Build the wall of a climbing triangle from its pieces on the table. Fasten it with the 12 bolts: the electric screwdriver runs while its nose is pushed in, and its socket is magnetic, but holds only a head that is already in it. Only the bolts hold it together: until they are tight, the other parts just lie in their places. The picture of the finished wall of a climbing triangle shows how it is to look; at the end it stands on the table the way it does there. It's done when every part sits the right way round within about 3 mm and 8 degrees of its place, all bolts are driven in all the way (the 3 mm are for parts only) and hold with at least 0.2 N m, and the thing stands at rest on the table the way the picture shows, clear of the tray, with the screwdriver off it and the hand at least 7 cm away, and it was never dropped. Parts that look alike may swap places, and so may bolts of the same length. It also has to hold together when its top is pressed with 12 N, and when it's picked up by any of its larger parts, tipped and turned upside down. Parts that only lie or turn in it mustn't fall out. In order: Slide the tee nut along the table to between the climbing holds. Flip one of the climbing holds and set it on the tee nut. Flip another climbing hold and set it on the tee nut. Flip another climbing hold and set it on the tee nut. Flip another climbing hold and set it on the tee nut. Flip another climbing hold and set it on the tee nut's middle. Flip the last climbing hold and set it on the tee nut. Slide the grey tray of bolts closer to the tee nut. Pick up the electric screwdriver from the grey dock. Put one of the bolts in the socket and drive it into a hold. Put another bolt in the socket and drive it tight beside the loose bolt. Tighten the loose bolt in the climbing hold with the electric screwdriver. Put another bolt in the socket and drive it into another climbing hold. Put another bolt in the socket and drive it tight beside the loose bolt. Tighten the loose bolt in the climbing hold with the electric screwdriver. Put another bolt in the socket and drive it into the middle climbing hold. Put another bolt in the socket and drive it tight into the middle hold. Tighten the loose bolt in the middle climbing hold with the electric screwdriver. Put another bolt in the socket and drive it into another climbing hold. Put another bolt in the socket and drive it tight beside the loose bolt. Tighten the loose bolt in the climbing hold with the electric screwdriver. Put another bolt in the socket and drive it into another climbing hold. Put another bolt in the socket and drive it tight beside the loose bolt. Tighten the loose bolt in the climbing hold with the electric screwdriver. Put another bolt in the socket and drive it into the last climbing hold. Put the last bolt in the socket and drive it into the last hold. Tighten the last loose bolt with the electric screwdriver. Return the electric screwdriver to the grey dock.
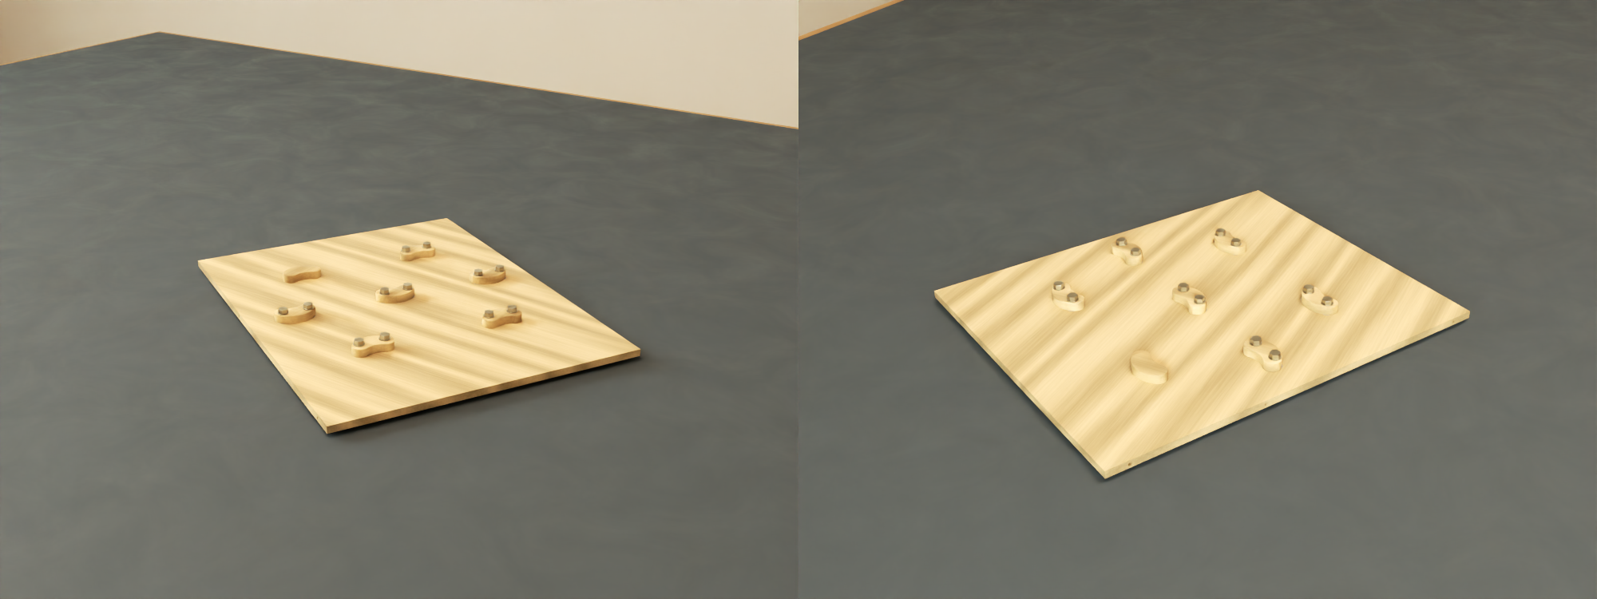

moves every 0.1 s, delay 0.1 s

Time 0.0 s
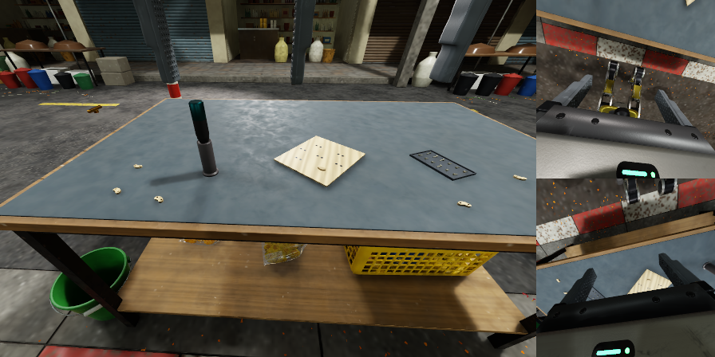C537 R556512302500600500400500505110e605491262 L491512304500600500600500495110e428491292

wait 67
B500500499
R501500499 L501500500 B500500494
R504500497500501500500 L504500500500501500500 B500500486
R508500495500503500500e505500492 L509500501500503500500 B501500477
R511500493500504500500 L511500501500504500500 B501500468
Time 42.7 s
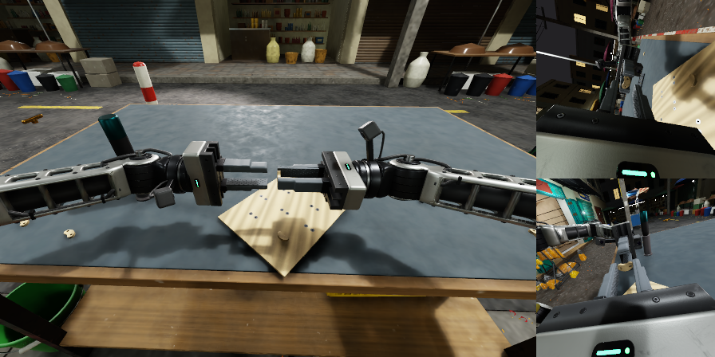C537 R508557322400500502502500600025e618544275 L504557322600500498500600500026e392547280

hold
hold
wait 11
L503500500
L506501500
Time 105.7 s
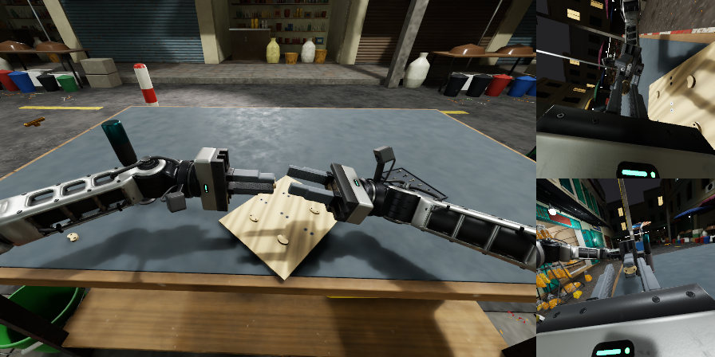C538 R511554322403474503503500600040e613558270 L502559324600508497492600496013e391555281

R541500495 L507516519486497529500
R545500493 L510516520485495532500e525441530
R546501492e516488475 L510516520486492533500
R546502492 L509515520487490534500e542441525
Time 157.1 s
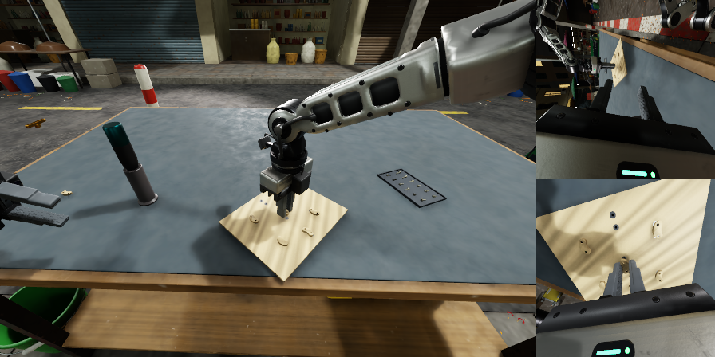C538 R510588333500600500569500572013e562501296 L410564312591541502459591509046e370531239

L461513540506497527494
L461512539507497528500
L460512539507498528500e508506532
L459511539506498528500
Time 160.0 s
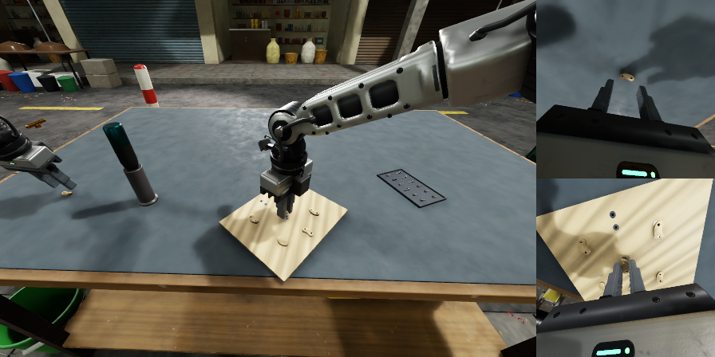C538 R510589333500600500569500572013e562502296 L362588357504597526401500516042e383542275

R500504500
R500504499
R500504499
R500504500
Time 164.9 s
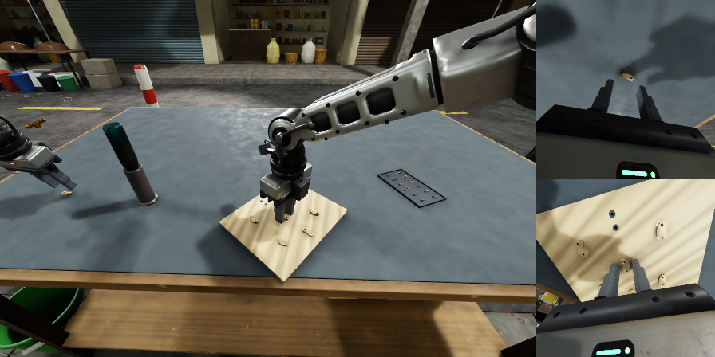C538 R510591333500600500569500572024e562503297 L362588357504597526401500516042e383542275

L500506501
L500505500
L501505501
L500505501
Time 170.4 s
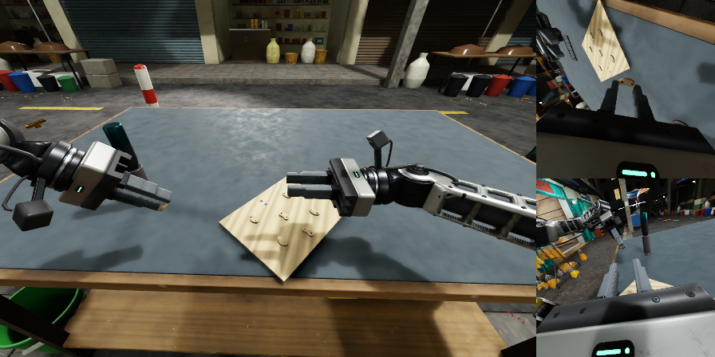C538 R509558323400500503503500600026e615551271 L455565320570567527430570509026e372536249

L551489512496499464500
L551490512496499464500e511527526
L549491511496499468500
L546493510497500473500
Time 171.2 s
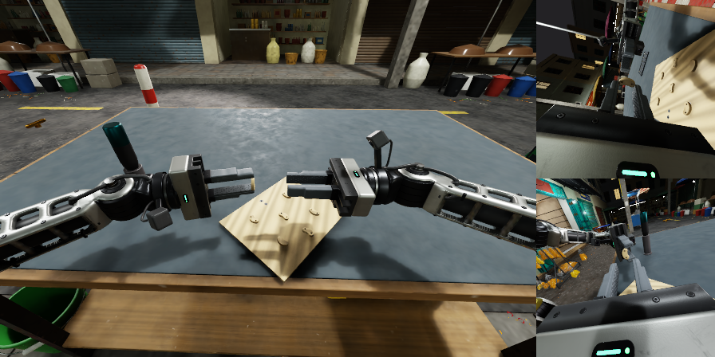C538 R509558323400500503503500600026e615551271 L495558326597501523499600500026e383559268

L525500500
L516500500
L507500500
hold
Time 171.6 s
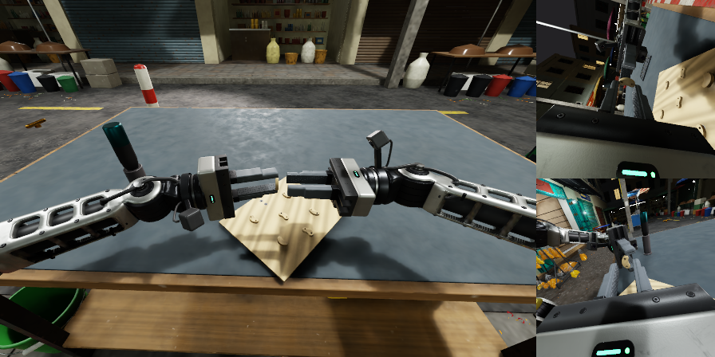C538 R509558323400500503503500600026e615551271 L505558326597500523500600500026e389561276

hold
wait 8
L501500500
hold
hold
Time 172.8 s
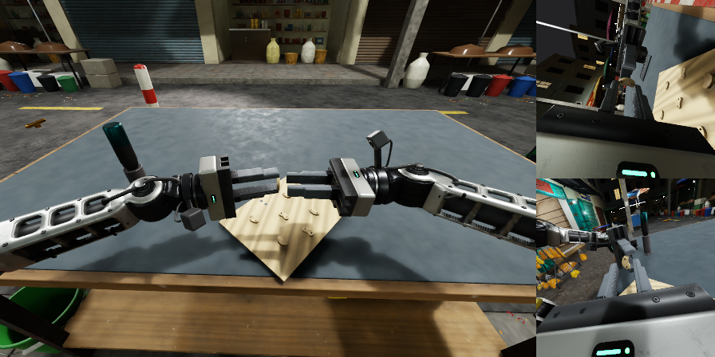C538 R509558323400500503503500600026e615551271 L505558326597500523500600500026e389561276

hold
R499501500
R496501500
R493501501
R490501501
R490501500
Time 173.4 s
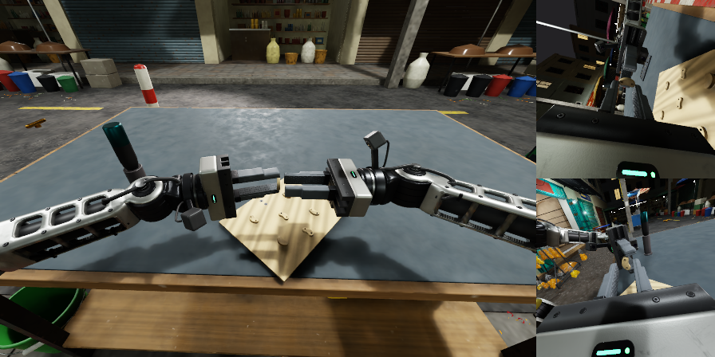C538 R507558323400500502502500600026e614552272 L505558326597500523500600500026e389561276

R492501500
R496500500
R498500500
hold
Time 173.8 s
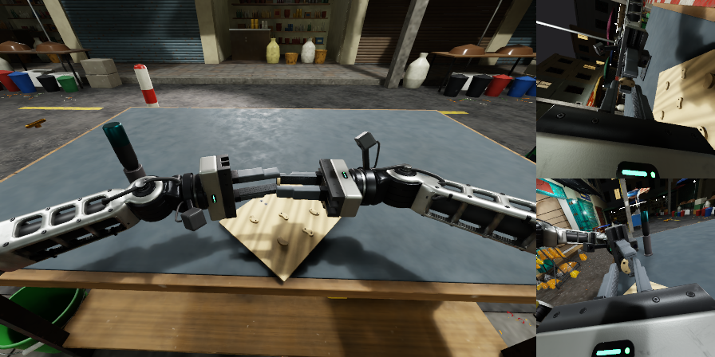C538 R504559323400500503503500600026e612553274 L505558326597500523500600500026e389561276

R500500500
R500500500500500500474
hold
hold
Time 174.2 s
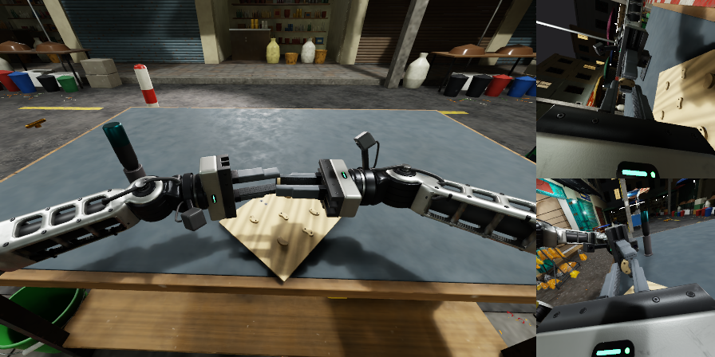C538 R504559323400500503503500600013e612553274 L505558326597500523500600500026e389561276

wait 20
L500500500500500500515
hold
hold
hold
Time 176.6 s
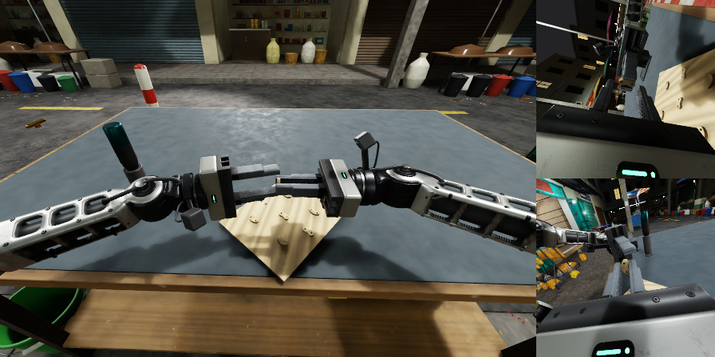C538 R504559323400500503503500600013e612553274 L505558326597500523500600500041e389561276

R502500500 L497500500
R506500500 L492501500
R510502502504500497500 L484501500503500502530
R512504504510500493500 L476500501508499506500
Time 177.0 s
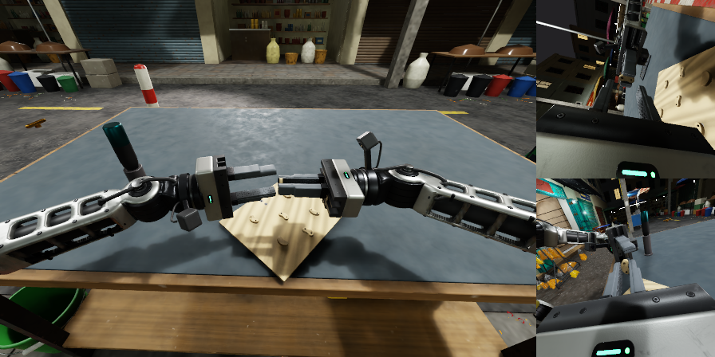C538 R505559323400500502502499600013e613552273 L503559326597500523500600500041e389561275

R509506506518499488500 L472500501515498511500
R501508507524497483500 L472501499523498517500
R495510509527495480500e494475515 L475502498528499522500
R493510510528493479500 L477503499529500523500
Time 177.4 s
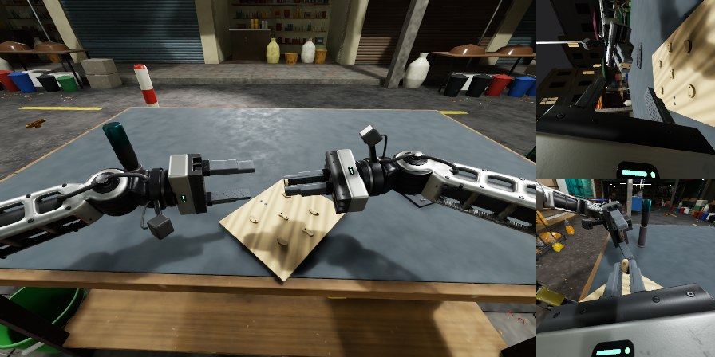C538 R507562325402519502496471596013e614547274 L491559326595513527480594526071e382554268

R493510510528491479500 L479503499529502523500
R492510510527488480500 L479502498528503524500
R493510510526486480500 L479501499527504525500
R494510510525485480500 L479502499527505525500
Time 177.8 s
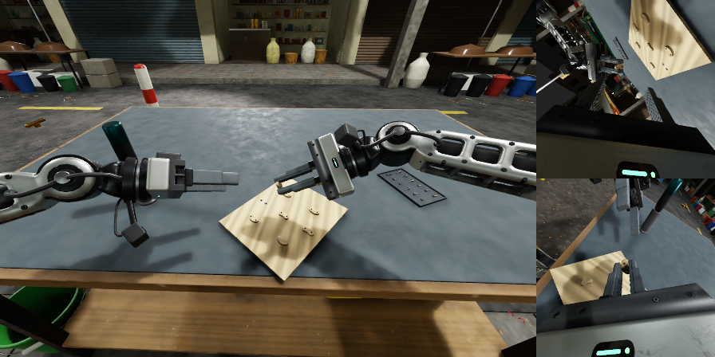C538 R504566330412547502469440574013e609537281 L482559325588533534453563562071e376543263

R494510509524484480500 L479502499526507526500
R494510510522482480500e476477518 L478501499525508526500
R495509510521480480500 L478500499524509526500
R496508510520478480500 L478501499524510527500
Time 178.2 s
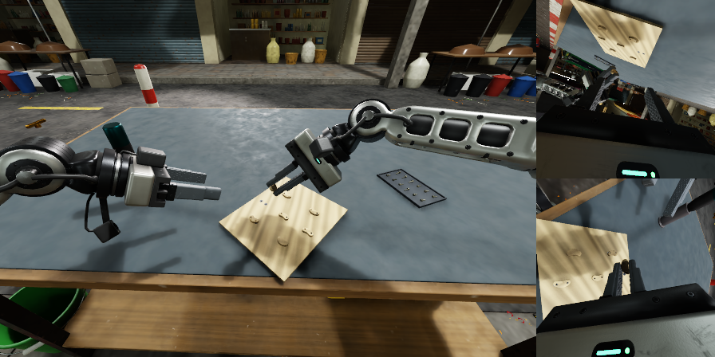C538 R502570334429570501435434539013e600529289 L472561325576550542446514583071e374539258

R496509509518477480500 L478502498522511528500
R495508510516476480500 L478501499521512528500
R494508509514474480500 L478500499520513528500
R495508509512473480500 L478500499519513529500
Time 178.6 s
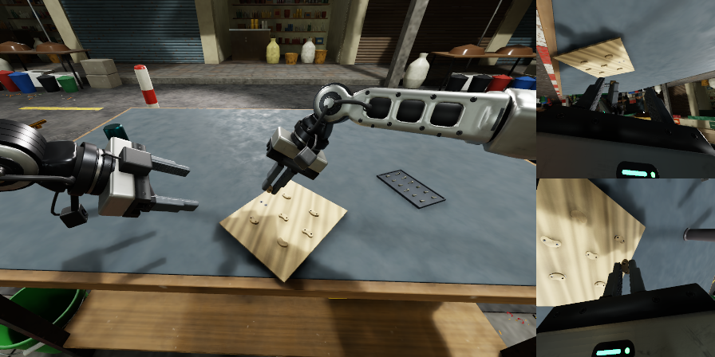C537 R497575339452588500412452495013e585523298 L460562325560563550464465587071e371536254

R496508509511473480500 L478500498518514530500
R497508509509472480500 L477500499516515530500
R497510509506471481500 L477500498514515530500
R496513510504471481500 L477500498514516530500
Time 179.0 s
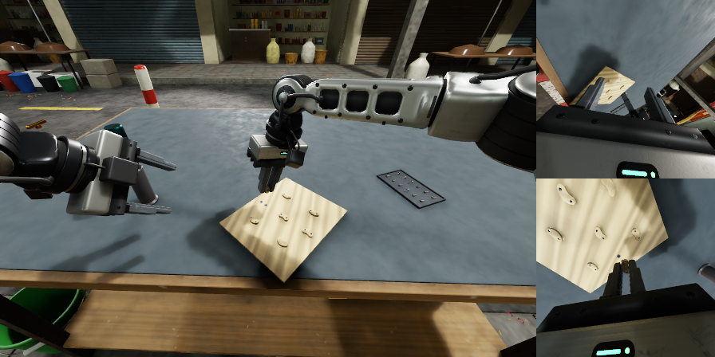C537 R496579343480598500414483452013e568520302 L451562324541572556505437577071e370535252

R497517508503476484500 L477499498513516531500
R498521505501484490500 L476499498511516532500
R500520503501492495500 L477499498509516532500
R500515501 L477499498508517532500
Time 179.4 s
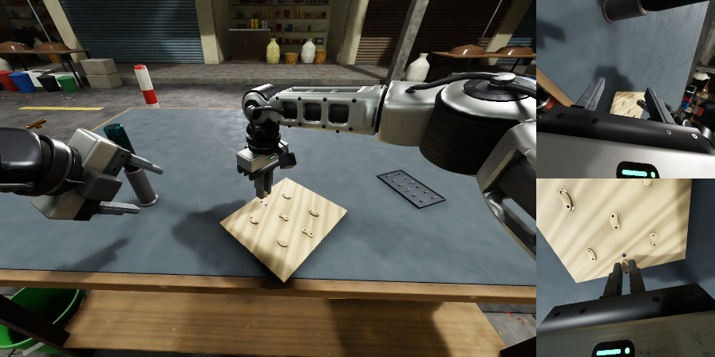C537 R495586346500600499431499428013e553522304 L441562323520576562552438559071e370534250

R499508500500500500500 L477498499507517533500
L478498501505515531500
L486499502502509519500
L495500501500503507500
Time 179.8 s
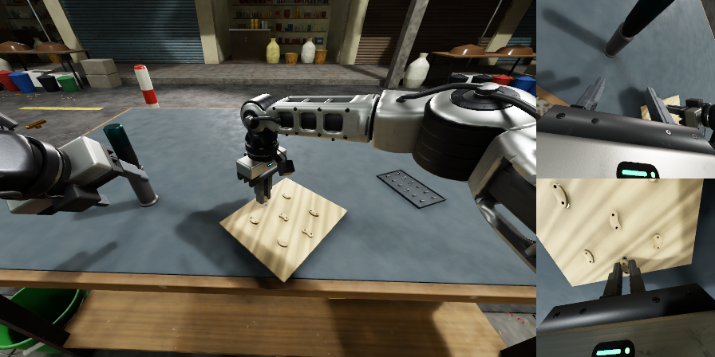C537 R495589346501600500431500427013e552525304 L431561323501575566586466538071e370534250

hold
L500500500500500500500
hold
hold
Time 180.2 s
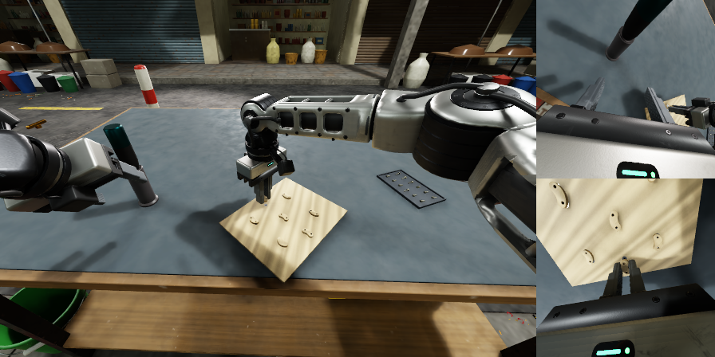C537 R495589346501600500431500427013e552524304 L431561323499575566587468537071e370534250

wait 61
R500501500
R500503500
R500505500
R499505500500499500500
R499505500
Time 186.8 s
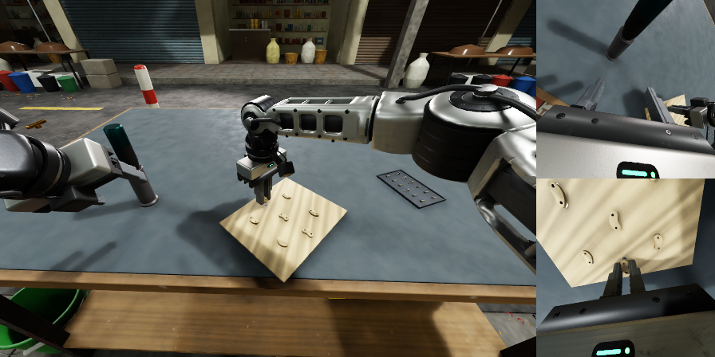C537 R495590346500600500431500428013e552525304 L431561323499575566587468537071e370534250

R500505500
R500505500
R500505500
R500504500
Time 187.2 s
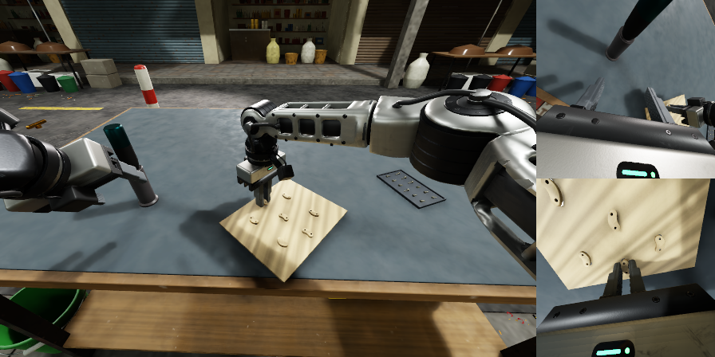C537 R494592346500600500432500427013e552526305 L431561323499575566587468537071e370534250

R501505500e500498500
R500500500e500500500
hold
hold
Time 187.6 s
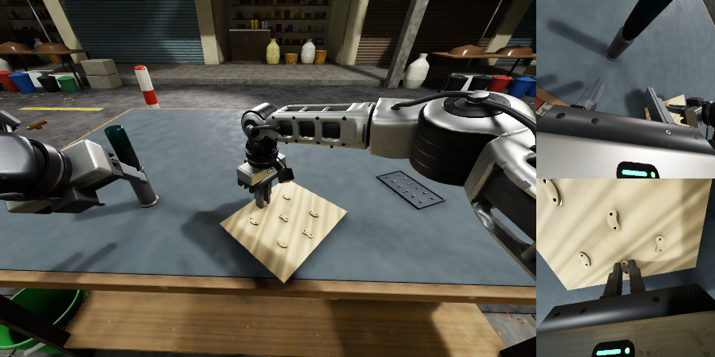C537 R494593346500600500432500427013e552527305 L431562323499575566587468537071e370534250

hold
hold
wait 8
R500500500500500500514
R500500500500500500511
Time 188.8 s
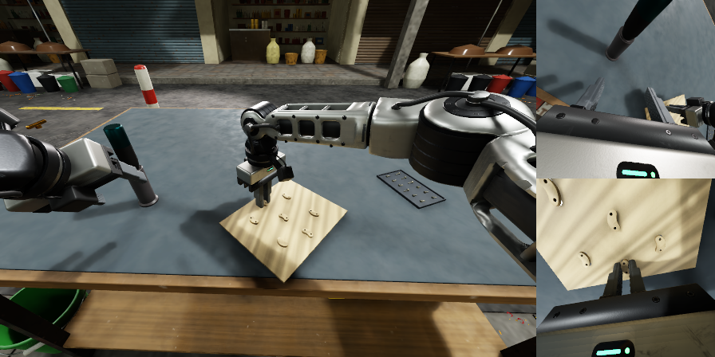C537 R494593346500600500432500427013e552526305 L431561323499575566587468537071e370534250

hold
hold
hold
hold
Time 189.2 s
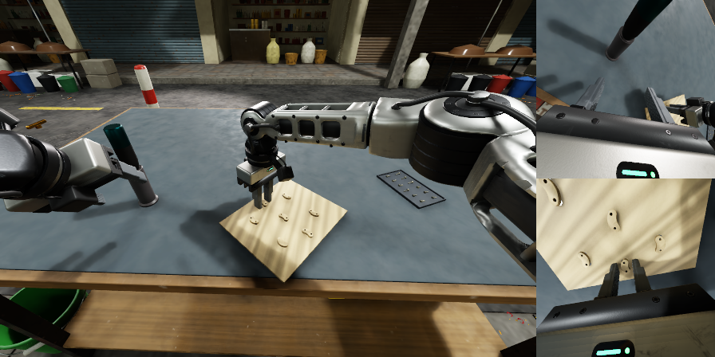C537 R494593346500600500432500427024e552526305 L431561323499575566587468537071e370534250

hold
hold
hold
hold
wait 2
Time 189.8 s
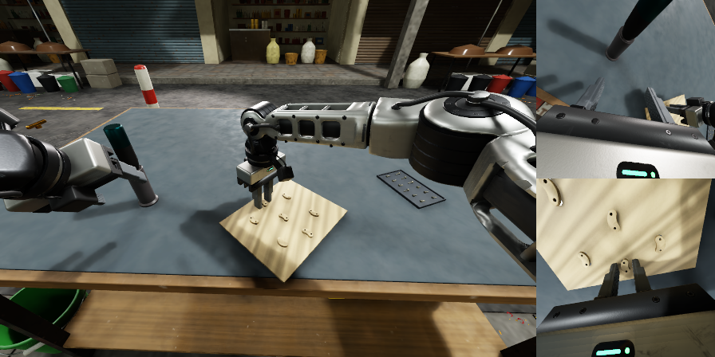C537 R494593346500600500432500427024e552526305 L431561323499575566587468537071e370534250

hold
hold
hold
hold
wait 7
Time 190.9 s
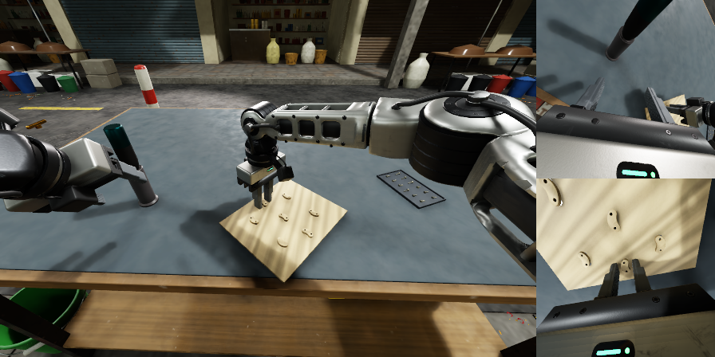C537 R494593346500600500432500427024e552526305 L431561323499575566587468537071e370534250

hold
hold
hold
hold
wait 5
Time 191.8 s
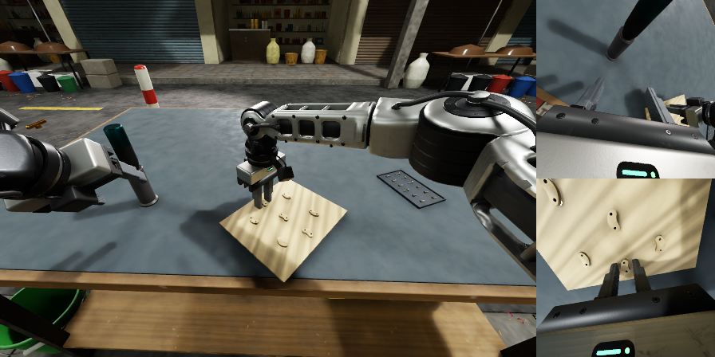C537 R494593346500600500432500427024e552526305 L431561323499575566587468537071e370534250

hold
hold
hold
hold
hold
